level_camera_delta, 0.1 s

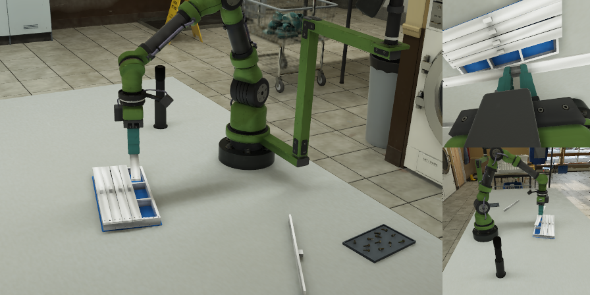R -207 649 1488, 0 100 1, -16 -1 99, 17. Camera 1538, 1 40 92, 100 -3 0

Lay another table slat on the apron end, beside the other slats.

R511535479499492500483
